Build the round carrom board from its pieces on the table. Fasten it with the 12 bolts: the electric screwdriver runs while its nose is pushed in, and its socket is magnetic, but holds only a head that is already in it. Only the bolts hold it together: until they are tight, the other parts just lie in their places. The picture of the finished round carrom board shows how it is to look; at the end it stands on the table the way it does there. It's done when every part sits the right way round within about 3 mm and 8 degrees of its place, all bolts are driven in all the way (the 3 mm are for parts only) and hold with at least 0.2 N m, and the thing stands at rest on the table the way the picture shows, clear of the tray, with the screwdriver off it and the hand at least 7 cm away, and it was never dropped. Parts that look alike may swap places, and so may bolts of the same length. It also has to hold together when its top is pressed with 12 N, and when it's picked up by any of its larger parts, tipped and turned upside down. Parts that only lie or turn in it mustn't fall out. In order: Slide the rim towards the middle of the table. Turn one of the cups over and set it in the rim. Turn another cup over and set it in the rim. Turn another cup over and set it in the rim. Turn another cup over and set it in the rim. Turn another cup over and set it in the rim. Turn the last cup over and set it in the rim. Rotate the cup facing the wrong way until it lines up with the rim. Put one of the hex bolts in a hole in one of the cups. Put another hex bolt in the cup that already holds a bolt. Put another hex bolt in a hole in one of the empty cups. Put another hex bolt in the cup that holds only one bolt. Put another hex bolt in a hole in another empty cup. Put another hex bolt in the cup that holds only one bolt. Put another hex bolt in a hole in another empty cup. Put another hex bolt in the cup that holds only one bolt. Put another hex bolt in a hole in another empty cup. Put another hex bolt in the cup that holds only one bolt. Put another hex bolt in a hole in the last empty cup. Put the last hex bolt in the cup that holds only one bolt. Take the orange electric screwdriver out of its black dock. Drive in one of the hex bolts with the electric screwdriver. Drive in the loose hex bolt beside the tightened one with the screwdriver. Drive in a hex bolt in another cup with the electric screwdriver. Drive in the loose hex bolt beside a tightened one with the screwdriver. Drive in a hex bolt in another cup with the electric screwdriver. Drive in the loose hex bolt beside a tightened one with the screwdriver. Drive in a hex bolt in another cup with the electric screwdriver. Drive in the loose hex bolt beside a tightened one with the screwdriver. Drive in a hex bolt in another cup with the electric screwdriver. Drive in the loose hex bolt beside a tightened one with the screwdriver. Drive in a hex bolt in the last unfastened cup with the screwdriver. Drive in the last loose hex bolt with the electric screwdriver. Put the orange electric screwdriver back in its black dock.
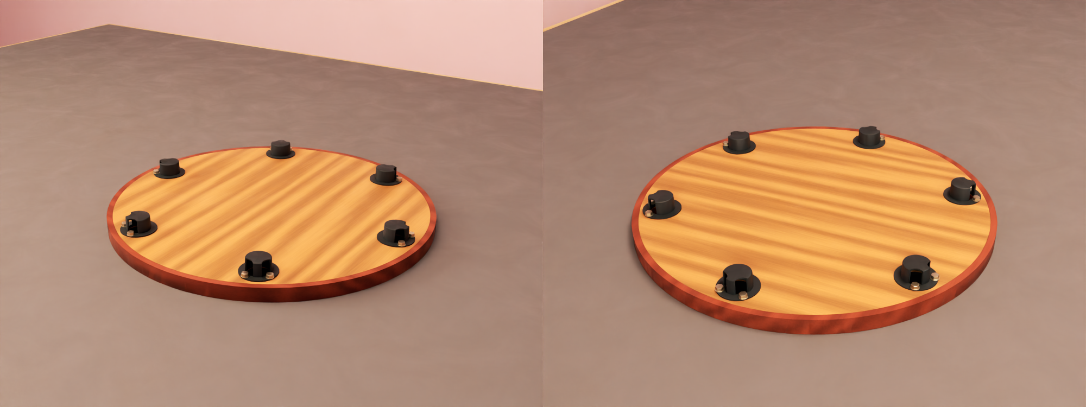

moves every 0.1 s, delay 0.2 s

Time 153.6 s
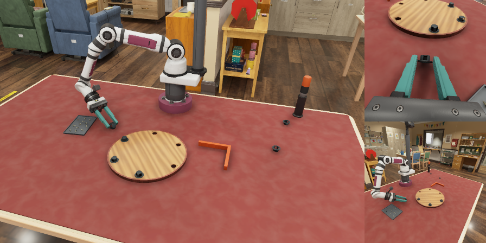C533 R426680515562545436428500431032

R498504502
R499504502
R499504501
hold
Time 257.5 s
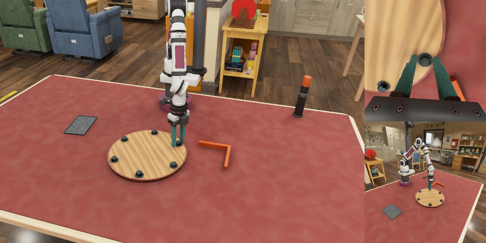C533 R500680482499600500574501567033

R500500500500500500496
hold
R500500500500500500496
hold
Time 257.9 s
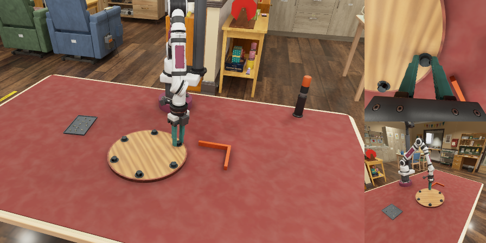C533 R500680482499600500574501567025

R500500500500500500496
hold
R500500500500500500496
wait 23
R500500500500497500500
R500500500500493500500
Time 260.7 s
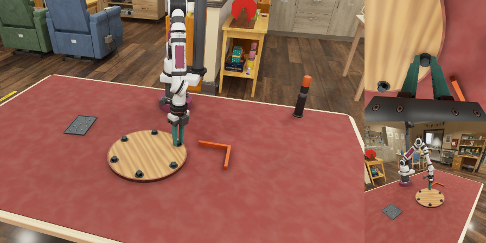C533 R500680482499600500574501567021

R500500499500490500500
R500500499500488500500
R500500500500487500500
R500500500500488500500
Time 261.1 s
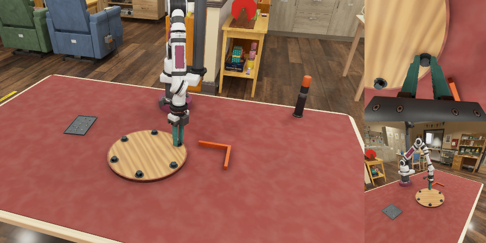C533 R500680482499600500567501575021

R500500500500493500500
hold
hold
hold
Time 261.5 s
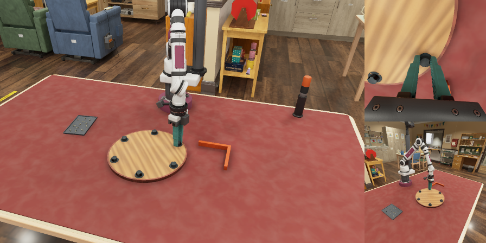C533 R500680482499600499556501583021

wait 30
R500500500500500500514
R500500500500500500512
hold
hold
hold
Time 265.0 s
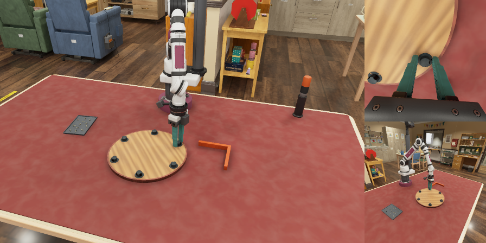C533 R500680482499600499556501583033

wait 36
R500497500
R501493500
R500485496
R500478490500500500505
R498479477500502500500
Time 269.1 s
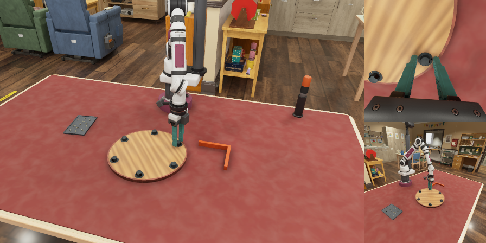C533 R500678482499600499556501583033

R496486463501504500500
R494494452501505499500
R494498446500505499500
R495503449500505499500
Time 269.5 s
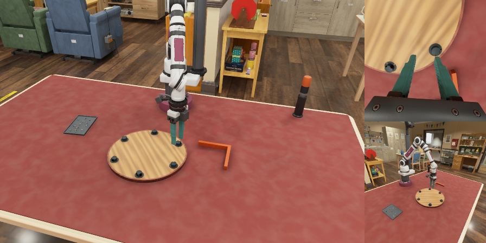C533 R498670471499600500559500581038

R496506457500505500500
R497511471499503500500
R499515485
R500512494
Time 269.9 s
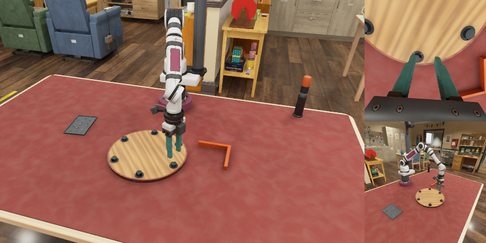C533 R496672451500600502565498576038

hold
R500501499
hold
hold
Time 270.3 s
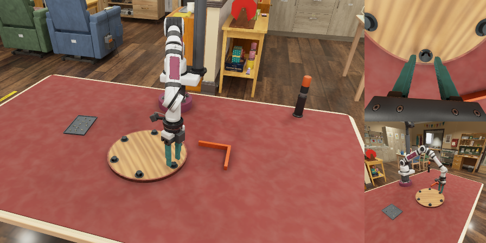C533 R496675449500600501565499576038

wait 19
R500502501
R500505501
R500507501
R501507500
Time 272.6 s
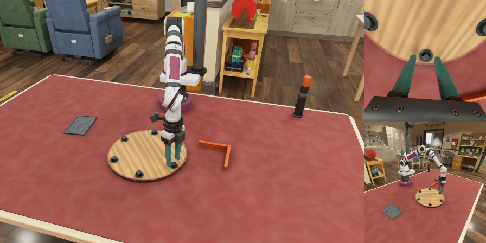C533 R496676449500600501565499576038

R501506500
R500504500
R500503500
hold
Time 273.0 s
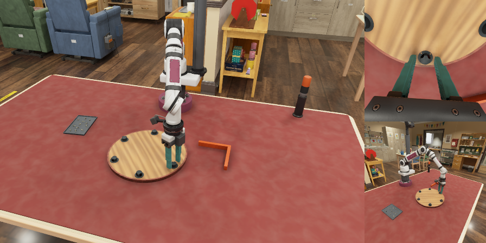C533 R496679449500600501565499576038

R501501500
R500500500500500500494
R500500500
hold
R500500500500500500494
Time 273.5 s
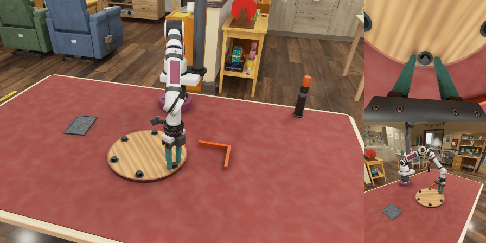C533 R496679449500600501565499576038

hold
R500500500500500500494
hold
R500500500500500500494
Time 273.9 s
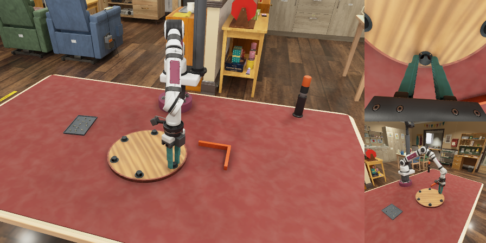C533 R496679449500600501565499576021

hold
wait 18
R500498500
R499494500
R499488500500501500500
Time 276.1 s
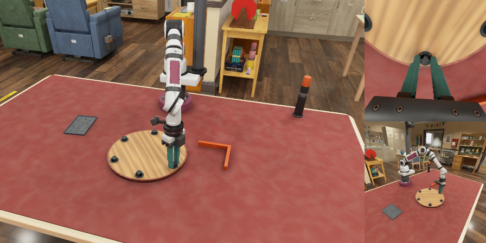C533 R496679449500600501565499576021

R500485500500502500500
R500488500500505500500
R501494500500510500500
R501498500500515499500
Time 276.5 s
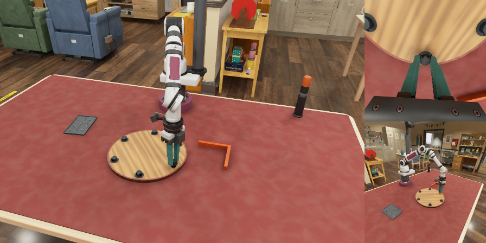C533 R496675449500600500566499575021

R500499500500517499500
R499500500500519499500
R500500500500519499500
R500500500500519499500
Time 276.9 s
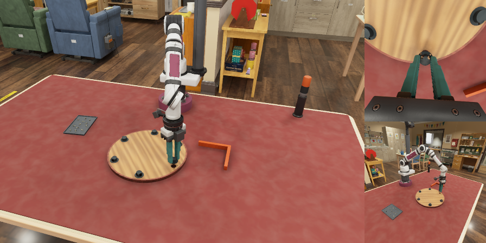C533 R496673449501600500581499559021

R500500500500520499500
R500500500500520499500
R500500500500520499500
R500500500500519499500
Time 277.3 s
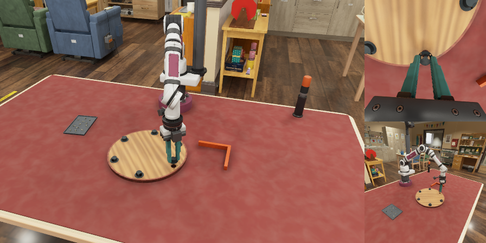C533 R496673449502600499593498537021

R500500499500519500500
R500500499500519500500
R500500500500520499500
R500500501500520499500
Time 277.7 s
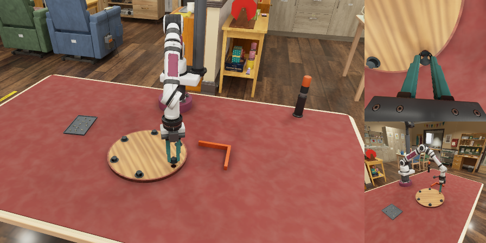C533 R495673448503600498600497506021

R500500500500519499500
R500500500500519499500
R500500500500519499500
R500499500500520499500
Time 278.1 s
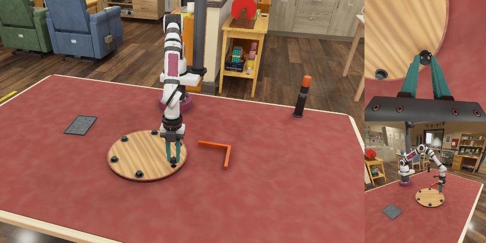C533 R495674448504600498597496478021

R500499500500520499500
R500500500500519500500
R500500500500519500500
R500500500500520499500
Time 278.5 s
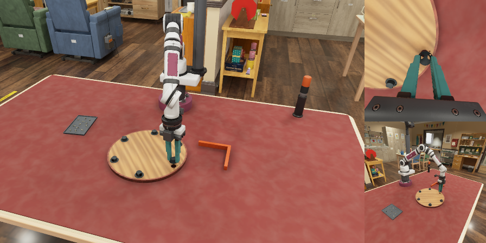C533 R495673449504600496587495451021

R500500500500520499500
R500500500500519499500
R500500500500519499500
R500500500500519499500
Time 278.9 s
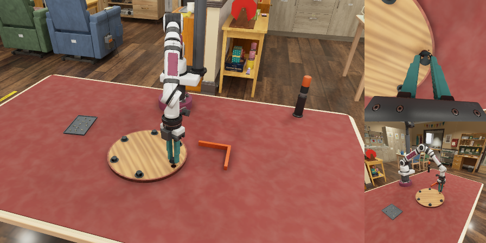C533 R495673449503600495570495429021

R500500500500520499500
R500500500500520500500
R500500500500519500500
R500500500500519499500
